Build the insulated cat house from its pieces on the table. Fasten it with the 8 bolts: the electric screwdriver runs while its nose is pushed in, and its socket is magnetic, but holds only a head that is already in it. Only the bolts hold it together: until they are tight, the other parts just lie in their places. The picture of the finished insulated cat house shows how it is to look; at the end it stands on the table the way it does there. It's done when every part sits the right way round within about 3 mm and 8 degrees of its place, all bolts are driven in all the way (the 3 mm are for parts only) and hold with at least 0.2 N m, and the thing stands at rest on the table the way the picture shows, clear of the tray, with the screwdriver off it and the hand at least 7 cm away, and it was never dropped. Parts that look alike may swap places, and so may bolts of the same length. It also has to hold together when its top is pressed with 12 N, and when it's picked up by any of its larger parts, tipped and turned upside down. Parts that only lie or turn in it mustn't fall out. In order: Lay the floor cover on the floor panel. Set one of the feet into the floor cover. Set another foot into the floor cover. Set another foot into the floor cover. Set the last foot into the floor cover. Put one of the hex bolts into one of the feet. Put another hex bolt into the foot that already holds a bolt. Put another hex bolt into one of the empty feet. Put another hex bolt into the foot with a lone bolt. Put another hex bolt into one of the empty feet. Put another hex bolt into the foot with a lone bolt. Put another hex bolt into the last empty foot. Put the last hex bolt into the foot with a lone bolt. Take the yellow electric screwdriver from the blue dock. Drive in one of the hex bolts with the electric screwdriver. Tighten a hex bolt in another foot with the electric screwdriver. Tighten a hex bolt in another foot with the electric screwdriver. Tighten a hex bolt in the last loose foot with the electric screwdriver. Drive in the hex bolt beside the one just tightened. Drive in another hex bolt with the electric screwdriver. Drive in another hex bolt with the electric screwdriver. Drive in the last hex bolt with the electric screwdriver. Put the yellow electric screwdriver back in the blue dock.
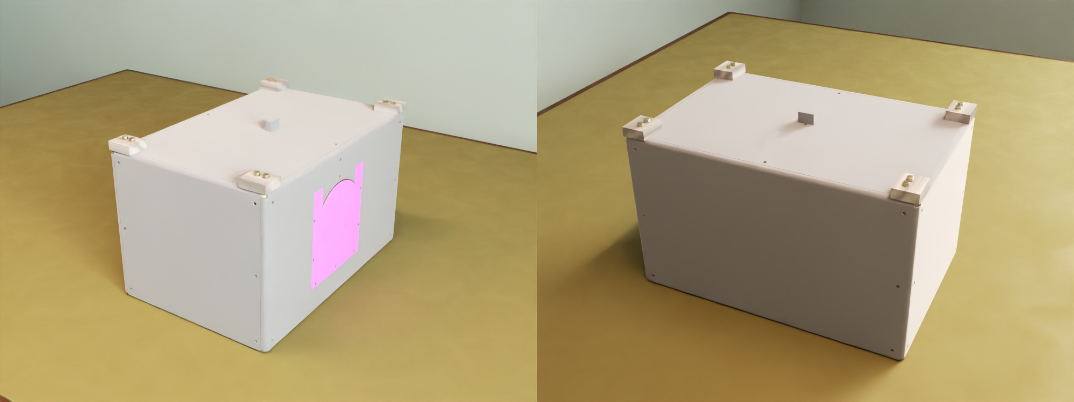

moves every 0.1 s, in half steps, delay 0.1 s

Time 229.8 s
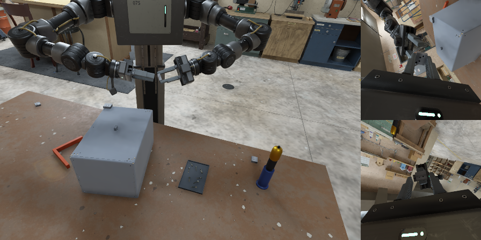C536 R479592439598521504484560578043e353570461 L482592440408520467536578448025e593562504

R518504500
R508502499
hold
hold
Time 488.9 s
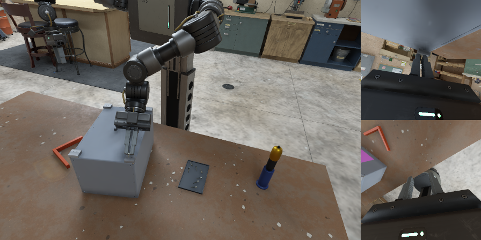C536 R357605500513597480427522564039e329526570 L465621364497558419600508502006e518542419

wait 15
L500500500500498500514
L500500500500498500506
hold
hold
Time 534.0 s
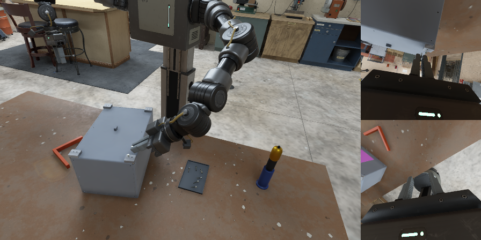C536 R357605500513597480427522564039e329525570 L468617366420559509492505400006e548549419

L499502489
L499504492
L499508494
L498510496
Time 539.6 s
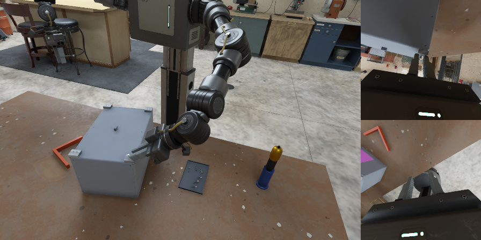C536 R357605500513597480427522564039e329525570 L468622363420559509492505400012e544553419

hold
hold
hold
hold
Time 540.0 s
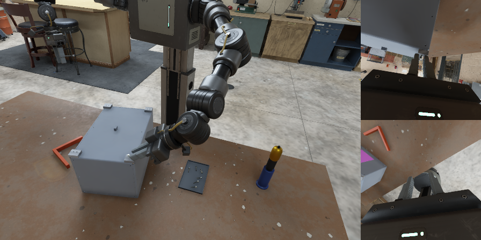C536 R357605500513597480427522564039e329525570 L468622363420559509492505400012e544553419

hold
hold
hold
hold
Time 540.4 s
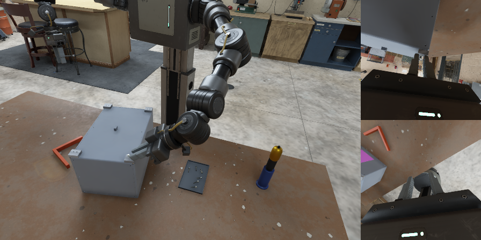C536 R357605500513597480427522564039e329525570 L468622363420560509492505400012e544553419

hold
hold
hold
hold
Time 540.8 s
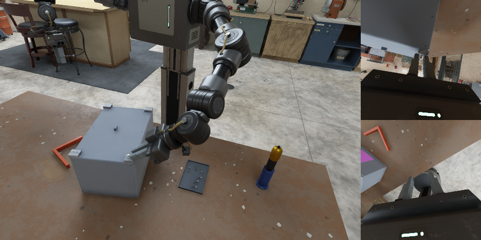C536 R357605500513597480427522564039e329525570 L468622363420560509492505400012e544553419

hold
hold
hold
hold
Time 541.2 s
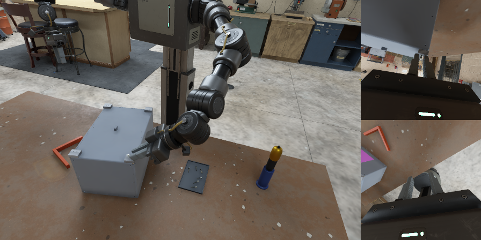C536 R357605500513597480427522564039e329525570 L468622363420560509492505400012e544553419

hold
hold
hold
hold
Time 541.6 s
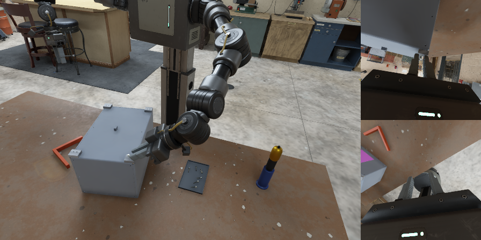C536 R357605500513597480427522564039e329525570 L468622363420559509492505400012e544553419

hold
hold
hold
hold
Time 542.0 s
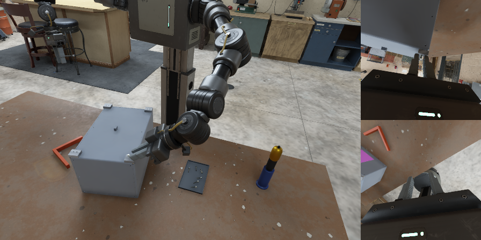C536 R357605500513597480427522564039e329525570 L468622363420560509492505400012e544553419

hold
hold
hold
hold
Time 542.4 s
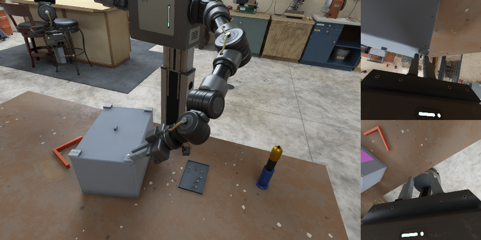C536 R357605500513597480427522564039e329525570 L468622363420559509492505400012e544553419

hold
hold
hold
hold
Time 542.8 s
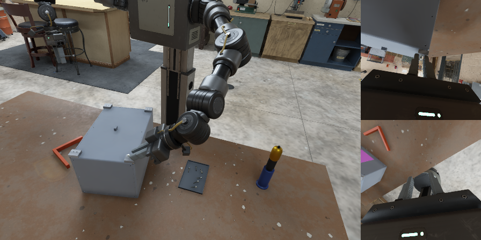C536 R357605500513597480427522564039e329525570 L468622363420560509492505400012e544553419

hold
hold
hold
hold
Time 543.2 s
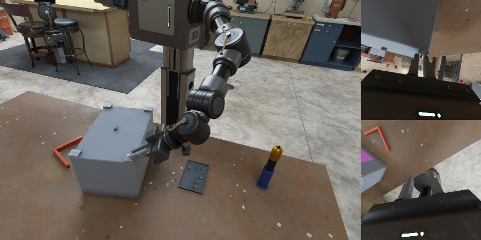C536 R357605500513597480427522564039e329525570 L468622363420560509492505400012e544553419

hold
hold
hold
hold
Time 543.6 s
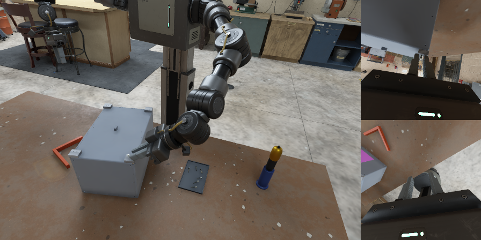C536 R357605500513597480427522564039e329525570 L468622363420560509492505400012e544553419

hold
hold
hold
hold
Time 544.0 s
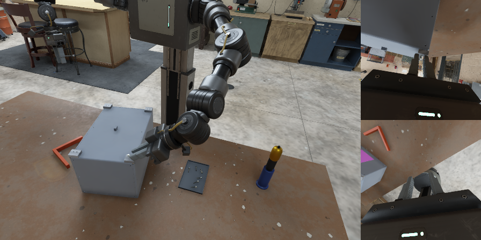C536 R357605500513597480427522564039e329525570 L468622363420560509492505400012e544553419

hold
hold
hold
hold
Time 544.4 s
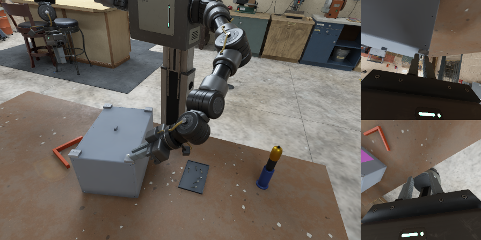C536 R357605500513597480427522564039e329525570 L468622363420560509492505400012e544553419

hold
hold
hold
hold
